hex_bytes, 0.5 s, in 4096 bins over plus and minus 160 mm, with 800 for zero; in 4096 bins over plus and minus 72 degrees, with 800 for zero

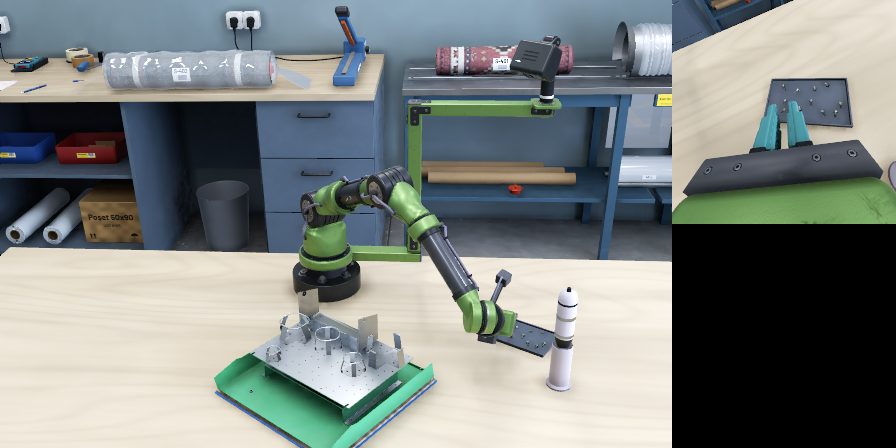R 313 851 1292, 35 56 75, 91 0 -42, 15. Camera 907, -2 42 91, 100 4 0

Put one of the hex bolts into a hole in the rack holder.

79B91A9847F594980DD7B
